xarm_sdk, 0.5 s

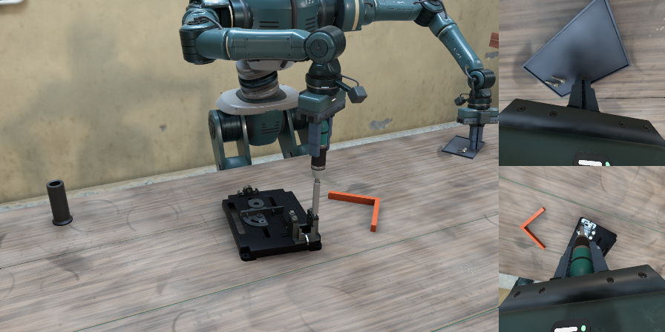R 597 -162 244, 1 0 -100, 50 -87 0, 30. L 355 559 19, 20 -6 -98, 30 95 0, 4. Base. Camera 1364 -634 655, -82 34 -45, 38 92 0
right.set_servo_cartesian([596.6, -162.1, 244.2, 179.9, -0.8, 29.9])
right.set_gripper_position(231)
left.set_servo_cartesian([354.9, 558.9, 18.8, 179.7, 12.1, 162.4])
left.set_gripper_position(28)
base.move(0.0, 0.0, 0.0)

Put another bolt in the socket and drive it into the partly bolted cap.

right.set_servo_cartesian([594.7, -158.9, 245.2, 179.7, -0.8, 29.9])
right.set_gripper_position(0)
left.set_servo_cartesian([354.9, 558.7, 17.8, 179.9, 12.0, 162.4])
left.set_gripper_position(0)
base.move(0.0, -0.2, 0.0)
